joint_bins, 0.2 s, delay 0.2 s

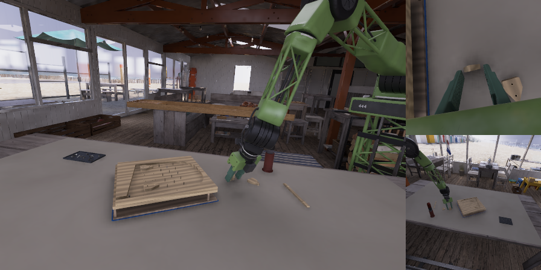R joints -2 69 89 -58 33 139, 945 -80 12, 6 -46 -88, -99 -10 -1, 42. Torso joints 816. Base. Camera 1377 505 379, -43 -86 -26, -90 43 5

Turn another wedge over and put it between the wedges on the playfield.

136 126 128 183 114 71 157 128 128 128 128
